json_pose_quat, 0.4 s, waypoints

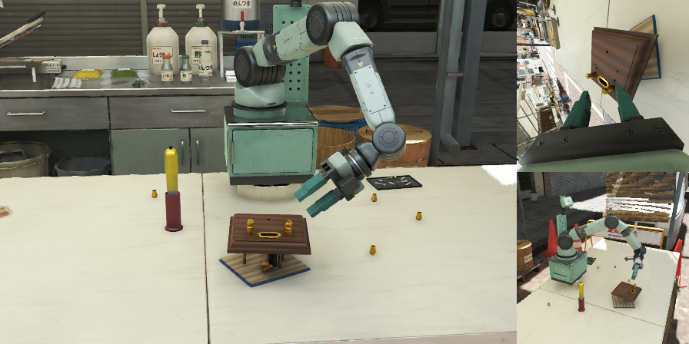R 533 25 171, 7 -81 -59, -26 56 -79, 46. Camera 1838 -210 707, -94 9 -33, 9 100 1
{"arm": {"position": [0.533, 0.025, 0.171], "rotation": [0.027, 0.131, -0.882, 0.453], "gripper": 0.046}}

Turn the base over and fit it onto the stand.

{"arm": {"position": [0.524, 0.064, 0.116], "rotation": [0.030, 0.023, -0.762, 0.647]}}
